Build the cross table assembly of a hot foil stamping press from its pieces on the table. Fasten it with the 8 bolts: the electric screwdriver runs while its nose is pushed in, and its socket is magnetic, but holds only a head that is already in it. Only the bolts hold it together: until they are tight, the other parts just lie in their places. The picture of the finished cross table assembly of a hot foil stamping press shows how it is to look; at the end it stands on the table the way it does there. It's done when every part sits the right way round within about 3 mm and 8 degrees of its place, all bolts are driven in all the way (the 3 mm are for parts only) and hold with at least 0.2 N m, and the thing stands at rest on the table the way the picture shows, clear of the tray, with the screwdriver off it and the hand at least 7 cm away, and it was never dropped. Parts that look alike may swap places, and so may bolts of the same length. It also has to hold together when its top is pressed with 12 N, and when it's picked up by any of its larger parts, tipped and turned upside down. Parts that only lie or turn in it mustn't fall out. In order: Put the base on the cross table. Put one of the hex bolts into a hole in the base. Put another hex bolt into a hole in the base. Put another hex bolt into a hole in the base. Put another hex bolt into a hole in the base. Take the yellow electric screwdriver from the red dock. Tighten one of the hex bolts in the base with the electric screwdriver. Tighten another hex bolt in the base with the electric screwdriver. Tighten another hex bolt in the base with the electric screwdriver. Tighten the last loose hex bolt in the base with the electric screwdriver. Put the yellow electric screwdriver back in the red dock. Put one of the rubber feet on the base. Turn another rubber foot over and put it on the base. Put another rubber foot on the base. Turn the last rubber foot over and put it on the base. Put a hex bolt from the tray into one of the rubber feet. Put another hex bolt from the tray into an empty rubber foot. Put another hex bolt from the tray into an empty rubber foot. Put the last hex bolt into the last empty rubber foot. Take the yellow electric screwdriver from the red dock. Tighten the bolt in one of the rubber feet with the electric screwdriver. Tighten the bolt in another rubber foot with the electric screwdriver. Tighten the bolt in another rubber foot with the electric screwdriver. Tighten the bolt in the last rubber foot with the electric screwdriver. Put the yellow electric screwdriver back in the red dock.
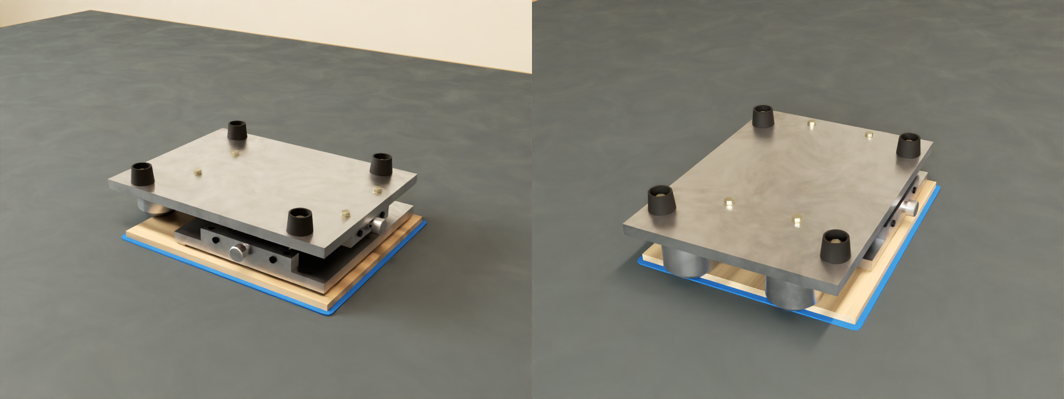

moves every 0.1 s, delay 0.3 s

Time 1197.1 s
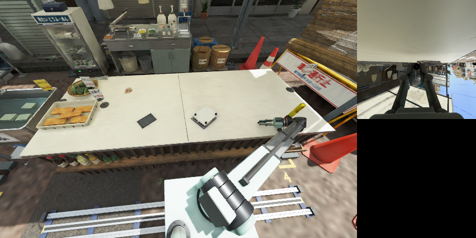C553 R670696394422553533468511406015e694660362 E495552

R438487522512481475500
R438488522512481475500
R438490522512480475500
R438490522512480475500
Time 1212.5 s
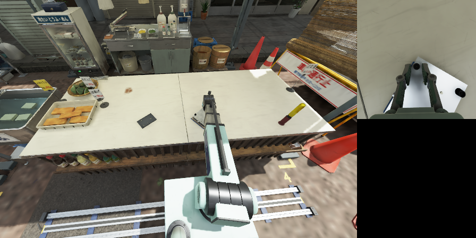C553 R562694435514585550597499474026e552642382 E495552

hold
R500500501
R500499500
hold
R501500499
hold
R501501499
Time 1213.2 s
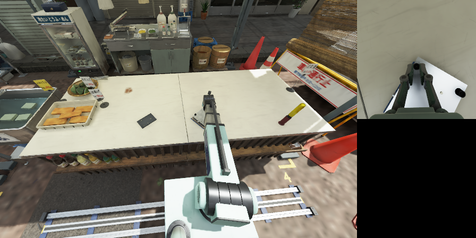C553 R562694435514585550597499474015e552642382 E495552

hold
R501501500500500500512
hold
hold
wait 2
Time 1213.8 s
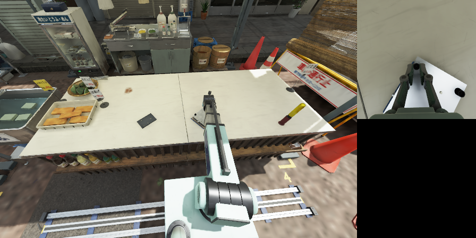C553 R563694435514585550597500474022e553642381 E495552

hold
hold
hold
hold
hold
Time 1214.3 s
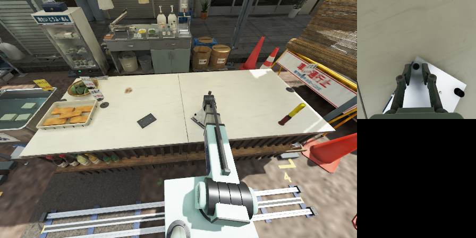C553 R563694435514585550597499474027e553642382 E495552

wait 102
R499499500
R499494500
R496488500499501502500
R489479498496502504500
R477476495492504507507
R462477492488506510500
R450482489485509514500
R441487488482510516500
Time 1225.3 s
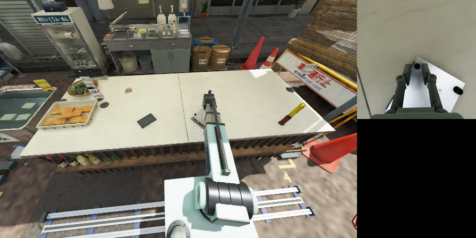C553 R560689434512587547596502472029e551637383 E495552

R435493487480511518500
R433496487480511518500
R432499487479511518500
R432500486479511518500
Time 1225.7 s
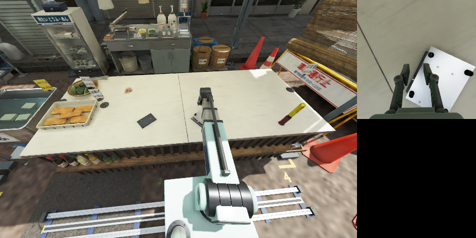C553 R546685431503594533593510463034e542629388 E495552

R431501486479511519500
R430502485480511519500
R430503484480511519500
R430504485479511519500
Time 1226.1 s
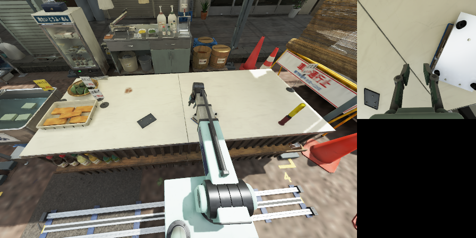C553 R525684428487598513584517449034e532627396 E495552

R431505485479511519500
R431505486479511519500
R431505486479511518500
R431505486480511518500
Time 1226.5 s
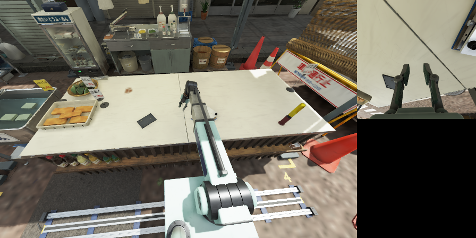C553 R503685423468595494574521436034e523630402 E495552

R431507486480511519500
R431508486480511519500
R431509486479511519500
R432512487479511519500
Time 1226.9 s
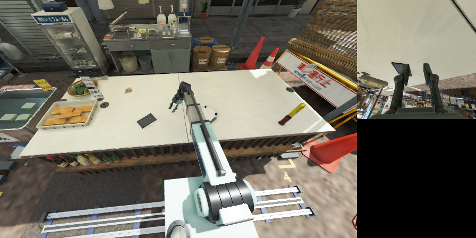C553 R479686418447582478560518422034e513637406 E495552

R434514488480511518500
R438518489481511518500
R447520491483510516500
R460522493486508513500
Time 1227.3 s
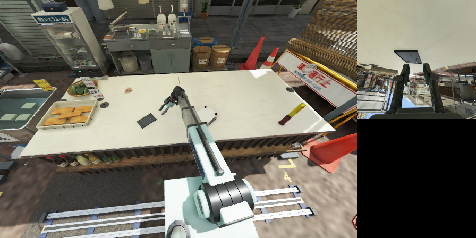C553 R457690414429564469547510412034e503649407 E495552

R474520496490506509500
R486516498
R494510499
R498505500
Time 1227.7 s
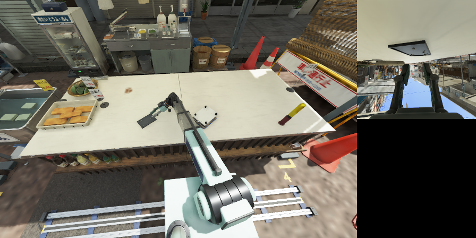C553 R443696412418547467538502408034e496663407 E495552

hold
hold
hold
hold
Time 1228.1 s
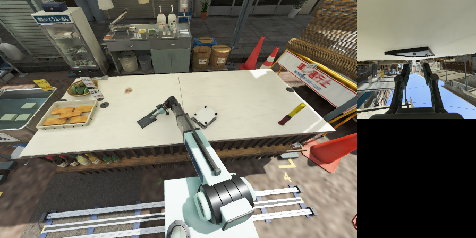C553 R442698412417545468537501407034e495666407 E495552

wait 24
R500501500500500500478
R500501500500501500500
R500502501500502500500
R501503501500504500500
R501504501500505500500
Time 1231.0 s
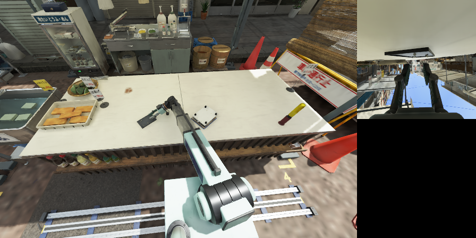C553 R442699412417545468536501407009e495666407 E495552

R501506501500506500500
R501506501500507500500
R501506501500507500500
R501506501500507500500
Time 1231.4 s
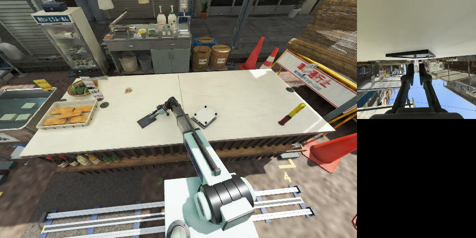C553 R442700412415545472532501405012e496667405 E495552

R501507501500507500500
R501508501500506500500
R501508501
R500508500500503500500
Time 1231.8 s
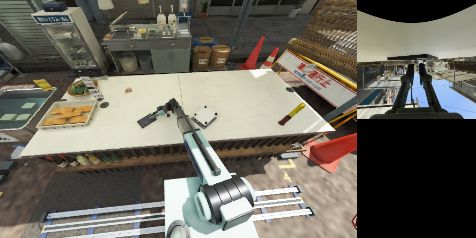C553 R442702412413545479524501403012e497669402 E495552

R500507500
R500505500
hold
hold
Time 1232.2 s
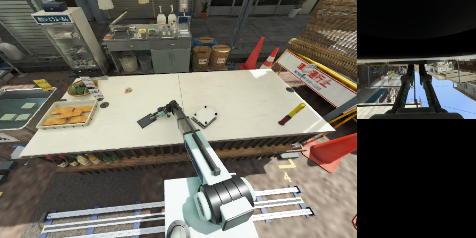C553 R442705412412544482521501402012e498671400 E495552

R500501500500500500494
R500501500500500500494
R500501500500500499494
R500501500500500499494
hold
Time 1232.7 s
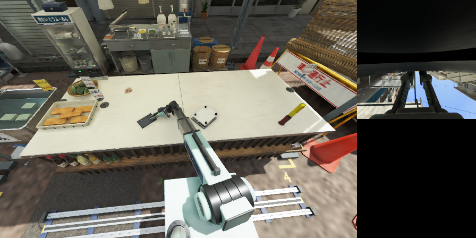C553 R442705413412544482520501402007e498672400 E495552

hold
hold
hold
hold
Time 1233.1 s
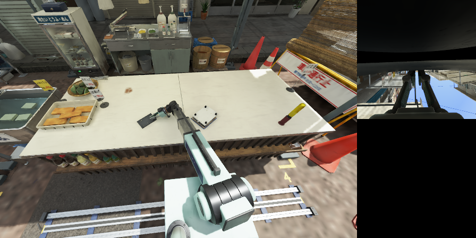C553 R442705413412545482520501402006e498671400 E495552

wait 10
R500499500
R502494500500500499500
R509486501500501496500
R520478501500502493500
R534474501500503489500
R548474501500504485500
R558477502499505482500
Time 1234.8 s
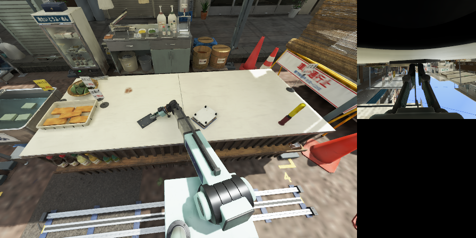C553 R444701413414547483520500402006e499667399 E495552

R565481502499505480500
R567484502499505479500
R569486503499505479500
R569487503499506479500
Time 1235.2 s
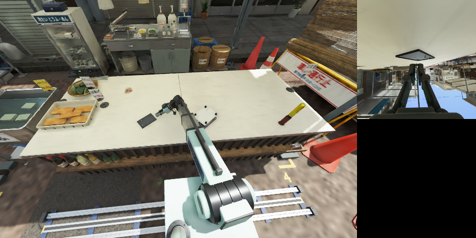C553 R461694413422562486515496401006e509653397 E495552

R569488503499506479500
R570490503500506479500
R571491503500505479500
R572492504500505479500
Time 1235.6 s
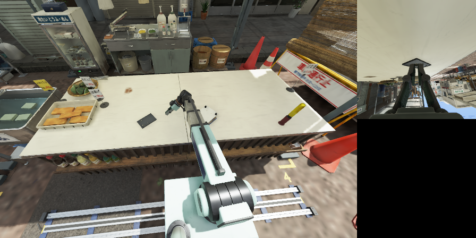C553 R482689414437577490507493401006e521642395 E495552

R572492504499505479500
R572492504499505478500
R573493504499506478500
R572493503499506478500
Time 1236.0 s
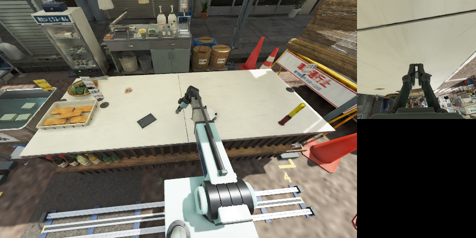C553 R504686415455589493500492400006e531634394 E495552

R572494502499506479500
R572494501499505479500
R573495502499505479500
R573495502500505479500
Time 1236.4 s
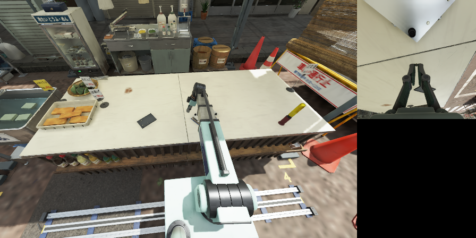C553 R530684415479598494490492401006e540628394 E495552

R574496502500505478500
R573497502499505478500
R573499503499505478500
R568504504499505480500
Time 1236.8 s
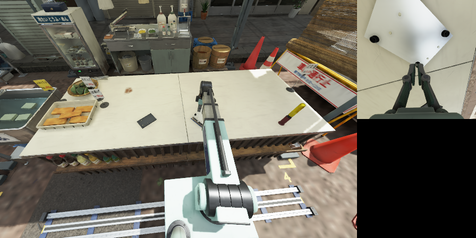C553 R550682416498600494484494402006e549625394 E495552

R562509504499505481500
R549514503500504484500
R534517503500503488500
R519516502
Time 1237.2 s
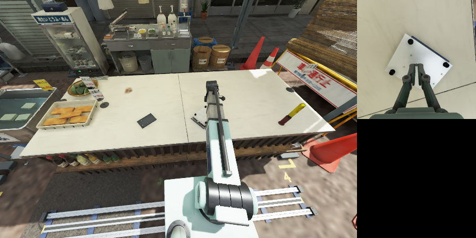C553 R571683416519598492477497403006e557627396 E495552

R509513501
R504508500
hold
R500502500
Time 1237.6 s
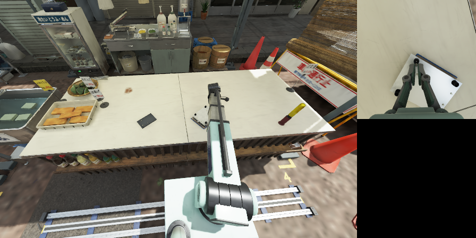C553 R580688417529595492474499403006e560632397 E495552

hold
hold
hold
hold
hold
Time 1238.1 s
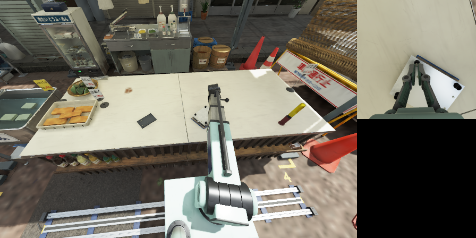C553 R580689417529595492474499403006e560633397 E495552

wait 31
R500501500
R500502500
R499504499
R499505499
R499505499
hold
R500502500
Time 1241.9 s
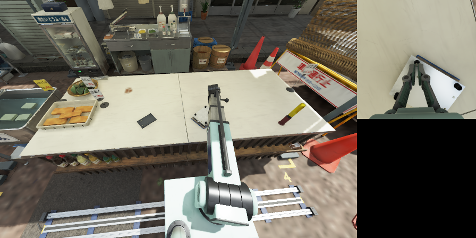C553 R580690417529595492474499403006e560634397 E495552

hold
hold
hold
hold
hold
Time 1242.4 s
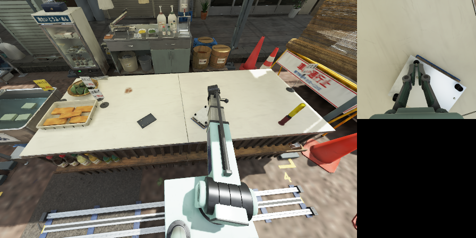C553 R580691417529595492474499403006e560635396 E495552

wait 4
R500500500500500501500
R500501500501500502500
hold
R500501500
hold
hold
hold
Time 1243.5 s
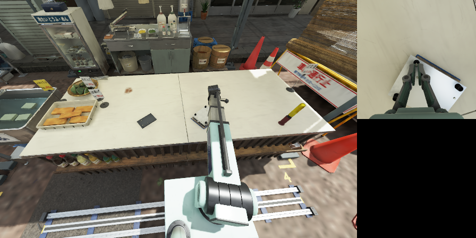C553 R580691417527596492474500403006e561634396 E495552

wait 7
R500501500
R500504500
R500505500
hold
hold
hold
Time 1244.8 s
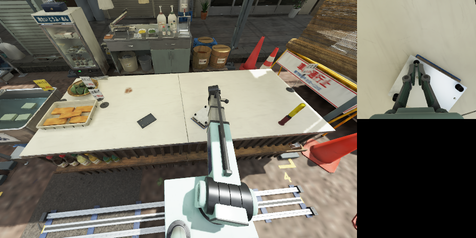C553 R580692417527596493474500403006e561635396 E495552

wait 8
R500500500500500500514
R500500500500500500506
hold
hold
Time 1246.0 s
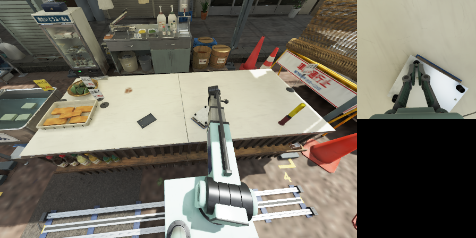C553 R580692417527596493474500403006e561636396 E495552

hold
hold
hold
hold
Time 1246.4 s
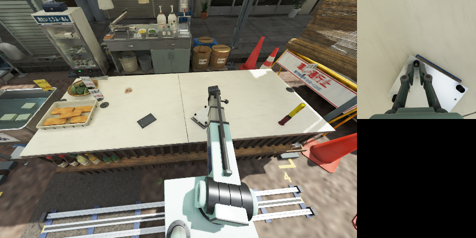C553 R580692417527596493474500403013e561636396 E495552

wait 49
R500495500
R498490500499499500500
R491482500498493500500
R481477498496486499509
